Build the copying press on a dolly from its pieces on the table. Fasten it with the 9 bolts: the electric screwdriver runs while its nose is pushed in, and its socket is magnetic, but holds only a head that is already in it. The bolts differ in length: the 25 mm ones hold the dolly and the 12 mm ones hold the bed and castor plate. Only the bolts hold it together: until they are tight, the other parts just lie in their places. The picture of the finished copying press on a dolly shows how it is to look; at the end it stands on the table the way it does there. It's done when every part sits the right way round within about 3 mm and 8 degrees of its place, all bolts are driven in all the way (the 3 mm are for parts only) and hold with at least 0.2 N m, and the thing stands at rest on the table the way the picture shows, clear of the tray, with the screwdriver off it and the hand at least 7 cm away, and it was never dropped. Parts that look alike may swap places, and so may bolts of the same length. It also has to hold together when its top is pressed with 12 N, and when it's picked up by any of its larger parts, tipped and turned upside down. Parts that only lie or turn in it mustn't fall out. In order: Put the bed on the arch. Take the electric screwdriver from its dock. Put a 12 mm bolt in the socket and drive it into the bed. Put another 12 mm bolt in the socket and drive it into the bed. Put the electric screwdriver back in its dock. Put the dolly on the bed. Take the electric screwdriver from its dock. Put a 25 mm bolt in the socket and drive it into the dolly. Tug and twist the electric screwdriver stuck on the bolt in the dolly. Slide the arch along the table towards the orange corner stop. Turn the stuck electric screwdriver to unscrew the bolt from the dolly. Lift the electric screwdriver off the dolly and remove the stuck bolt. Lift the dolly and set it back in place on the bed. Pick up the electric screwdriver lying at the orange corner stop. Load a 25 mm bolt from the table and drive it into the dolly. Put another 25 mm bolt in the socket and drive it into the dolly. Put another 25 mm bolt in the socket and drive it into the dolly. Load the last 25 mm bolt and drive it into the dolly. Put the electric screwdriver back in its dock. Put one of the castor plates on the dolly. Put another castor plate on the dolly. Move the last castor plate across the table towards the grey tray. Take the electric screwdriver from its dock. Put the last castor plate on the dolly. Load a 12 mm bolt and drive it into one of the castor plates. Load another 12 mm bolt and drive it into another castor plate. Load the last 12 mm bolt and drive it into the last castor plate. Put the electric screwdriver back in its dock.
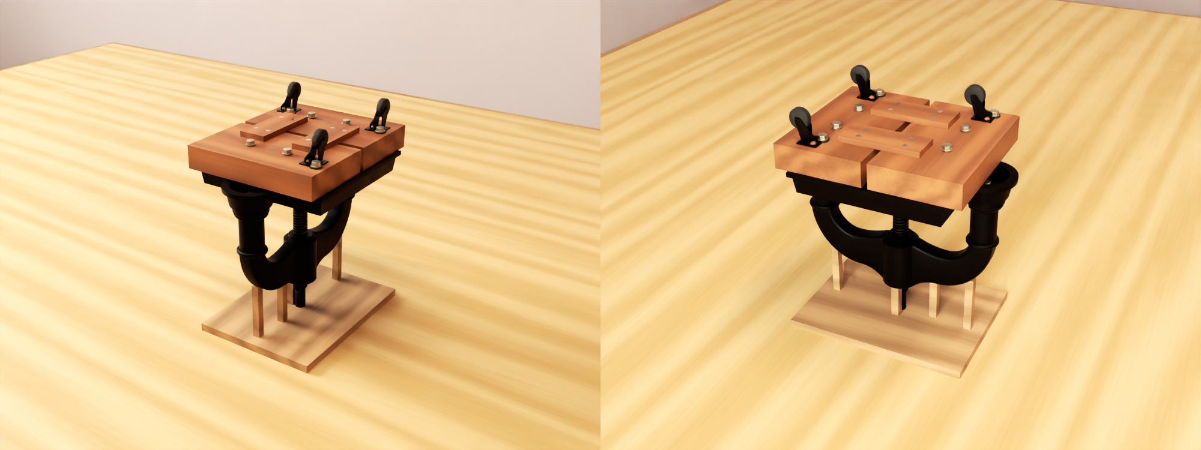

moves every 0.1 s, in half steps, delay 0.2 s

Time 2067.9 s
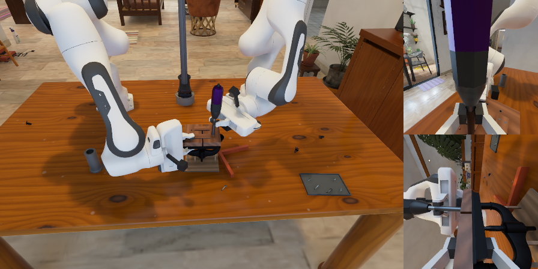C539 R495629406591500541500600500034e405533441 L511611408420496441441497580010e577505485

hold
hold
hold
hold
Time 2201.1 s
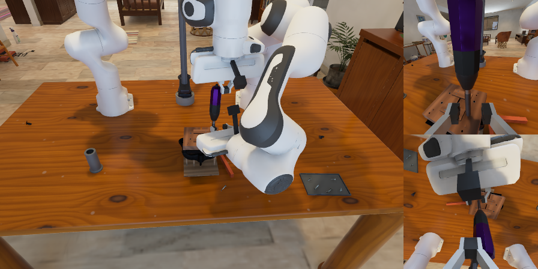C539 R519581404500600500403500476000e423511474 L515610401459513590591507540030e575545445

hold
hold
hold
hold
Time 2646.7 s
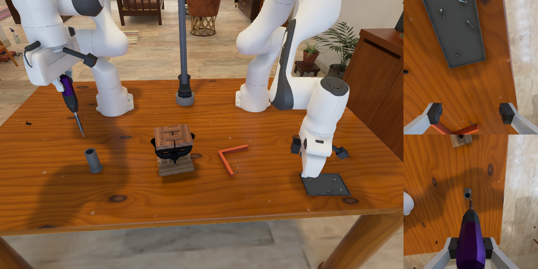C539 R405576403501600495497495400032e397499523 L585637386501600500471500404080e583512475

L442482513500536500500
L441484512500536500500
L441486512501534501500
L439484513501534501500
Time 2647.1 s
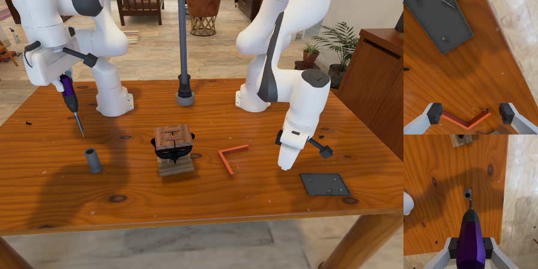C539 R405576403501600495497495400032e397499523 L572633388501600500446501416080e579509479

L439482513500536500500
L438482512499536501500
L439486510501536501500
L439486510501536501500
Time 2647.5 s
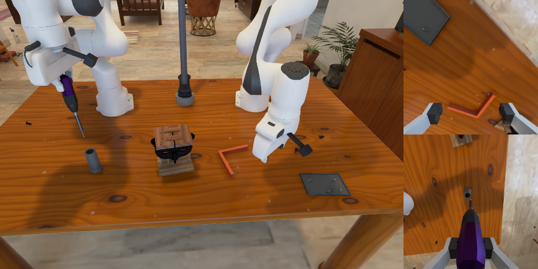C539 R405576403501600495497495400032e397499523 L557629391500600500423500436080e575506483

L439486510500536500500
L439486510500536500500
L438490512500536500500
L439490510500536500500
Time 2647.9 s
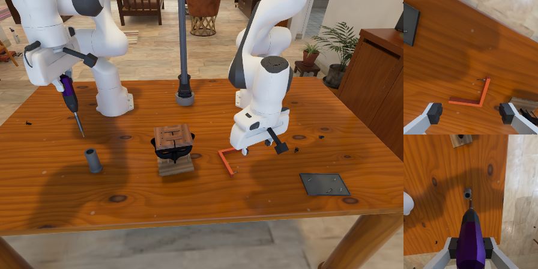C539 R405576403501600495497495400032e397499523 L546626393500600500410500457080e573506484

L438490512501536501500
L439490510501536501500
L439490510500536500500
L438488509499536501500
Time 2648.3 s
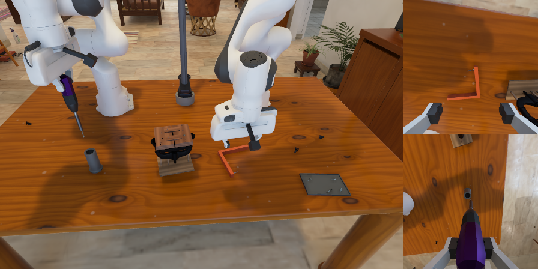C539 R405576403501600495497495400032e397499523 L532624396500600500401500483080e570505485

L435488509499536501500
L436490510500536500500
L438490512500534500500
L436488513501534501500
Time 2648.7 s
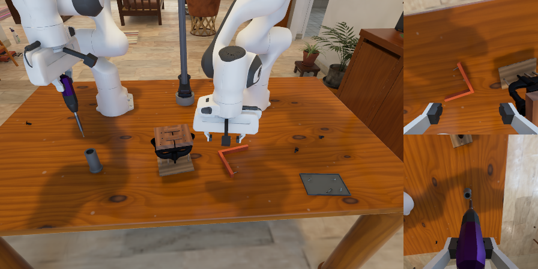C539 R405576403501600495497495400032e397499523 L519622398500600500401500511080e567506484

L436492513501536501500
L436494510500536500500
L435494512500536500500
L435492512499536501500
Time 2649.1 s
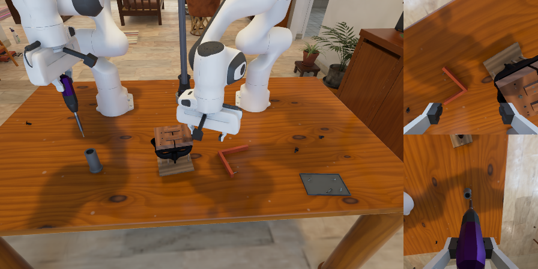C539 R405576403501600495497495400032e397499523 L505620400500600500407500537080e565507482

L436494513500536500500
L436494513500536500500
L436496513500536500500
L439496513500536500500
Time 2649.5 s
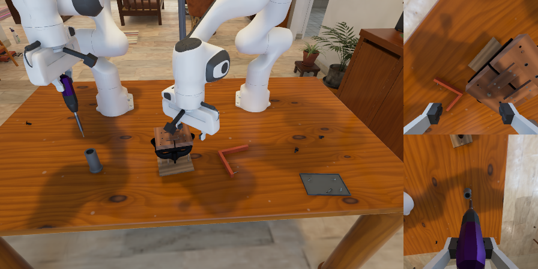C539 R405576403501600495497495400032e397499523 L491618403500600500421500561080e563509479

L436496513501536501500
L435494512499536501500
L436496510499536501500
L438498512500536500500
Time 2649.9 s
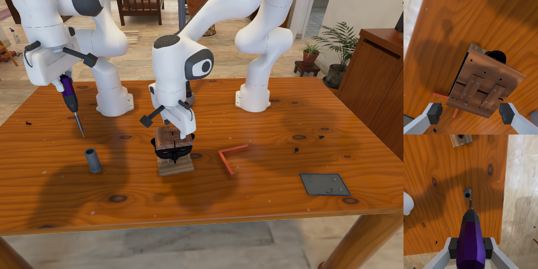C539 R405576403501600495497495400032e397499523 L476617406500600500444500583080e559513473

L441504512500534500500
L441508512500534500500
L445514510500534500500
L453522507500530500500
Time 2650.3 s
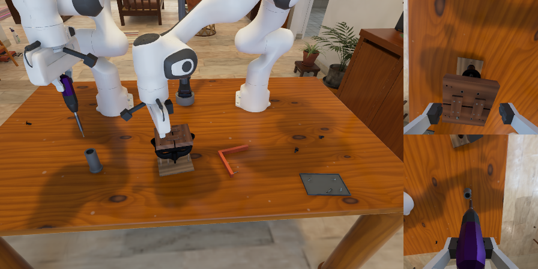C539 R405576403501600495497495400032e397499523 L464617408500600500465500594080e556517469

L463528506499524501500
L475532503499516501500
L484530502499510501500
L492528500
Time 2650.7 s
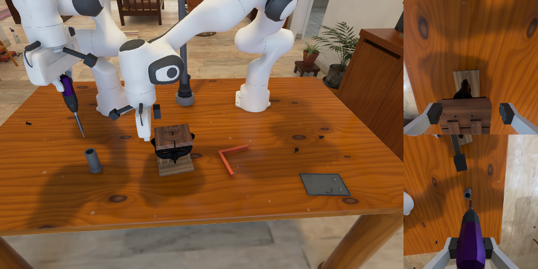C539 R405576403501600495497495400032e397499523 L455622410500600500486500599080e551523463

L496520501
L500512500
L501508499500500500500
hold
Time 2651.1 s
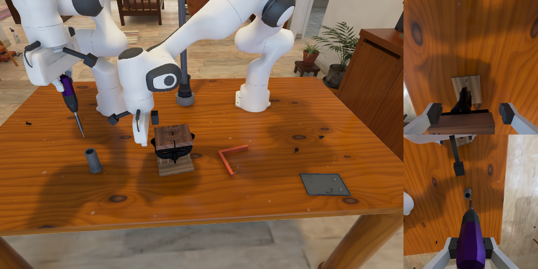C539 R405576403501600495497495400032e397499523 L453628410500600499489501599080e549527461

hold
hold
hold
hold
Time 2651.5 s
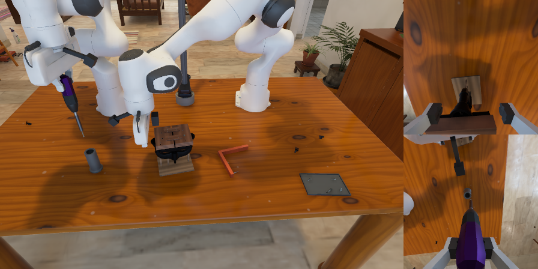C539 R405576403501600495497495400032e397499523 L453628410500600500489500599080e549527461

hold
hold
hold
hold
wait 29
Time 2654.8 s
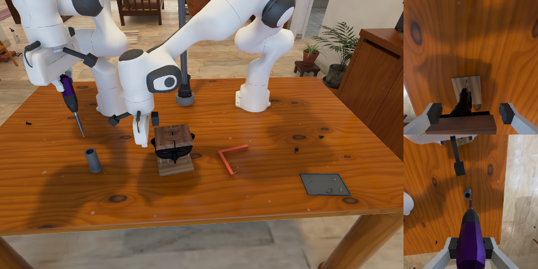C539 R405576403501600495497495400032e397499523 L453628410500600500489500599080e549527461

hold
hold
hold
hold
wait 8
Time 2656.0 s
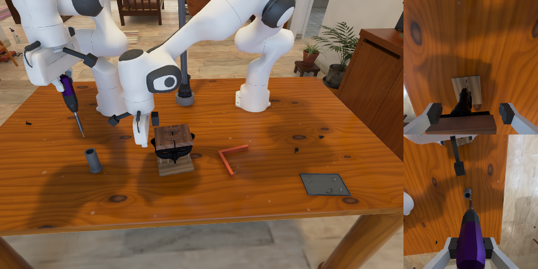C539 R405576403501600495497495400032e397499523 L453628410500600500489500599080e549527461

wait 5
L501502501
L501504501
L504508501
L506512500
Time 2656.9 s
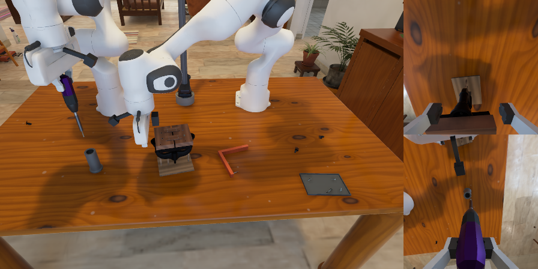C539 R405576403501600495497495400032e397499523 L453629410500600500489500599080e549527461

L508512500
L508510500
L507506501501500501500
L507504501
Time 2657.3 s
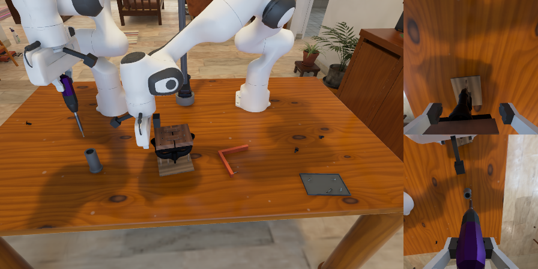C539 R405576403501600495497495400032e397499523 L454631410500600500489500599080e549527460

L508502500
L507500501
L510500501
L510500501
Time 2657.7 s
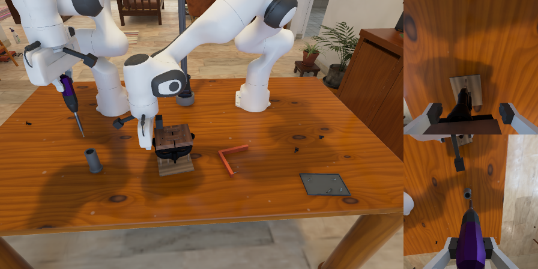C539 R405576403501600495497495400032e397499523 L456632410499600500489500599080e550527460

L508500500
L507500501
L507500501
hold
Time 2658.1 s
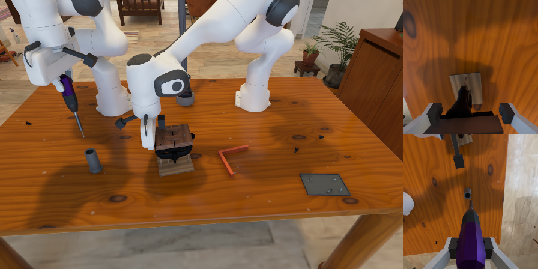C539 R405576403501600495497495400032e397499523 L458632410499600500489500599080e552526460

hold
hold
hold
hold
hold
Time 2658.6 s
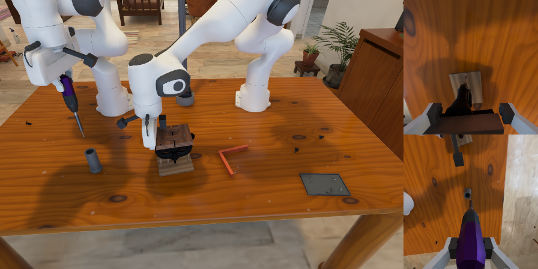C539 R405576403501600495497495400032e397499523 L459632411500600500489500599080e552526461

L501500499
hold
hold
hold
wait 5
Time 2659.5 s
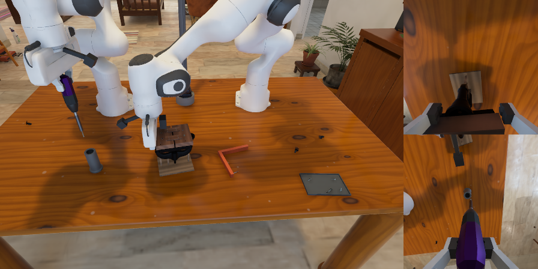C539 R405576403501600495497495400032e397499523 L459632410500600500489500599080e552526461

hold
hold
hold
hold
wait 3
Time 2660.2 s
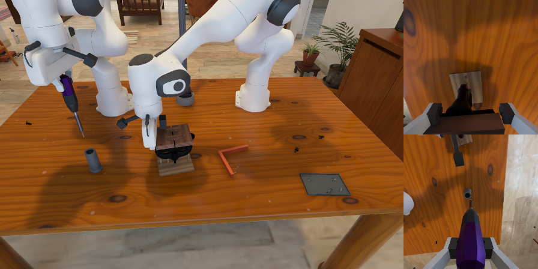C539 R405576403501600495497495400032e397499523 L459632410500600500489500599080e552526461

hold
hold
L500500500500500500492
hold
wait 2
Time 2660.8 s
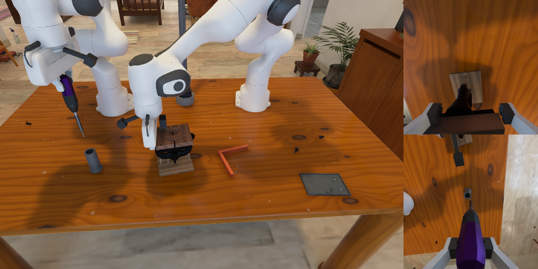C539 R405576403501600495497495400032e397499523 L459632410500600500489500599080e552526461

L501498499500500500495
hold
hold
L501498499500500500506
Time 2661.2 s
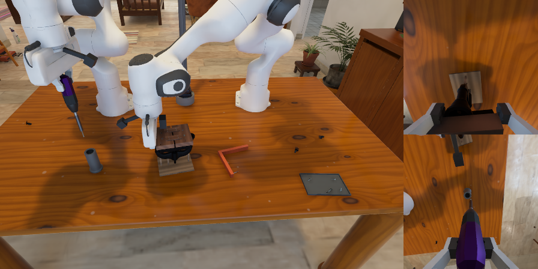C539 R405576403501600495497495400032e397499523 L459632411499600500488500599072e552526461

hold
hold
hold
hold
hold
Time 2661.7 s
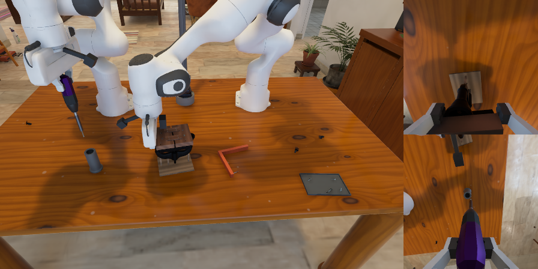C539 R405576403501600495497495400032e397499523 L459632411499600500488500599072e552526461

hold
hold
hold
hold
hold
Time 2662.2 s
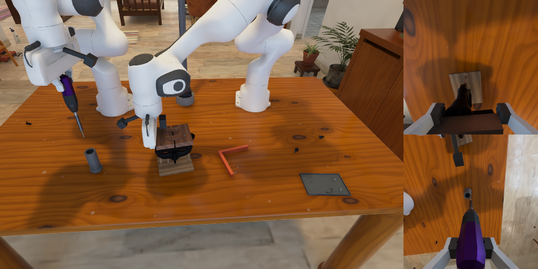C539 R405576403501600495497495400032e397499523 L459632411499600500488500599072e552526461

hold
hold
hold
hold
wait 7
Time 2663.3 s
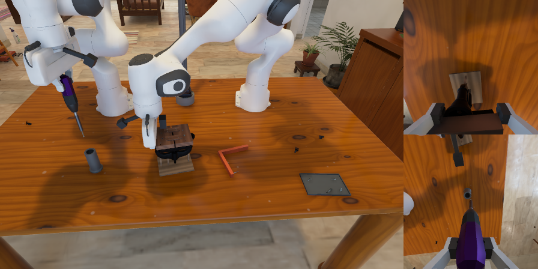C539 R405576403501600495497495400032e397499523 L459632411499600500488500599072e552526461

hold
hold
hold
hold
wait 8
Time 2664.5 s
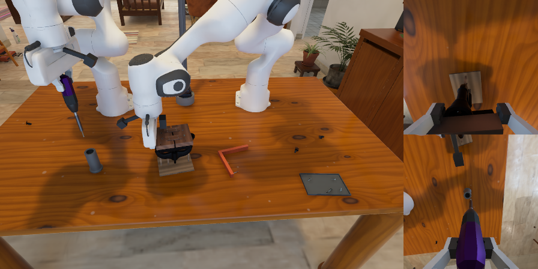C539 R405576403501600495497495400032e397499523 L459632411499600500488500599072e552526461

hold
hold
hold
hold
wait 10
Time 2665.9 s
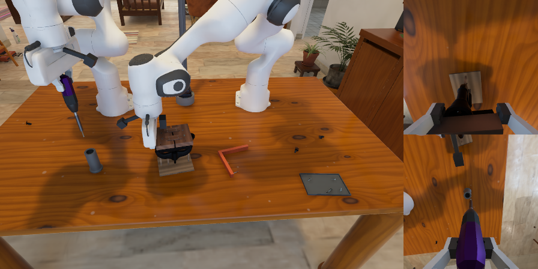C539 R405576403501600495497495400032e397499523 L459632411499600500488500599072e552526461

hold
hold
hold
hold
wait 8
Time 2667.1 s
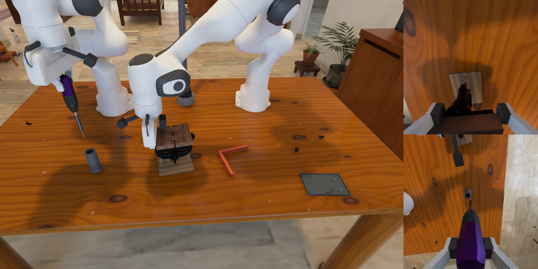C539 R405576403501600495497495400032e397499523 L459632411499600500488500599072e552526461

hold
hold
hold
hold
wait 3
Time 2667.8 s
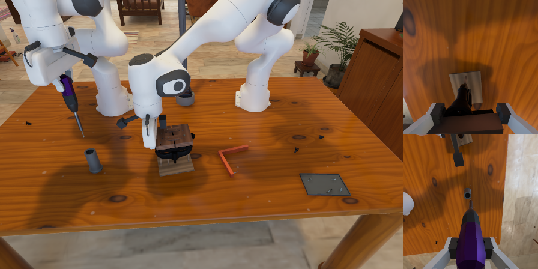C539 R405576403501600495497495400032e397499523 L459632411499600500488500599072e552526461

hold
hold
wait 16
L500498500500500500514
hold
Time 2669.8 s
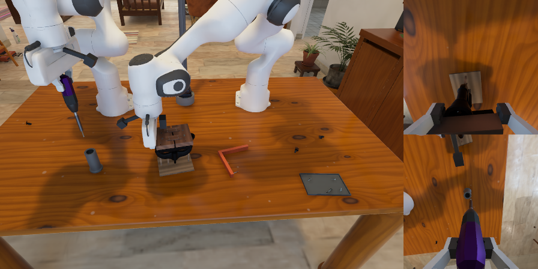C539 R405576403501600495497495400032e397499523 L459632411499600500488500599072e552526461

hold
L500500500
hold
hold
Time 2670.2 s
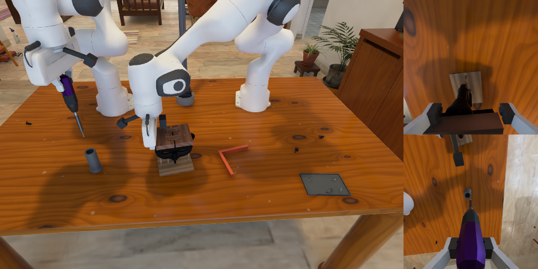C539 R405576403501600495497495400032e397499523 L459632411499600500488500599080e552526461

hold
hold
hold
hold
hold
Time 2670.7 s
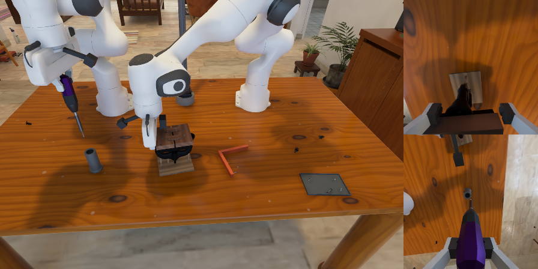C539 R405576403501600495497495400032e397499523 L459632411499600500488500599080e552526461

hold
hold
hold
hold
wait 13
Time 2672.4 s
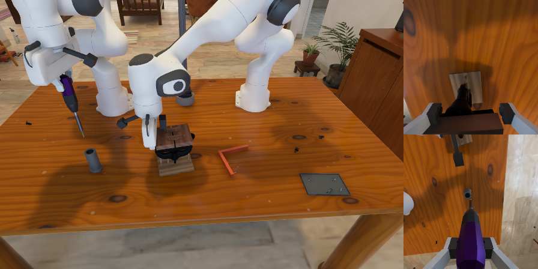C539 R405576403501600495497495400032e397499523 L459632411499600500488500599080e552526461

hold
hold
hold
hold
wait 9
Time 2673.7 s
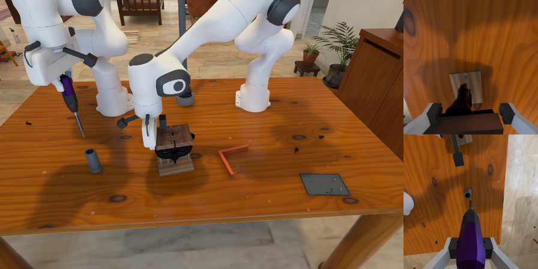C539 R405576403501600495497495400032e397499523 L459632411499600500488500599080e552526461

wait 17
L500500500500500500492
hold
hold
hold
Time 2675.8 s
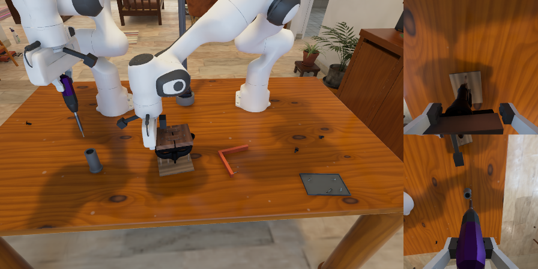C539 R405576403501600495497495400032e397499523 L459632411499600500488500599080e552526461

L500500500500500500495
hold
hold
L500500500500500500506
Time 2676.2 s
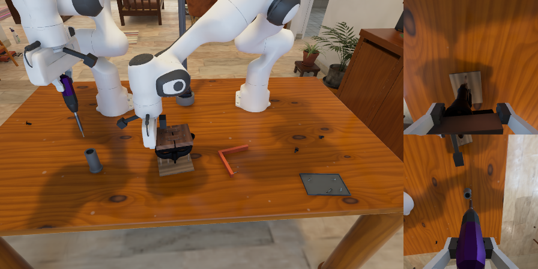C539 R405576403501600495497495400032e397499523 L459632411499600500488500599071e552526461

hold
hold
hold
hold
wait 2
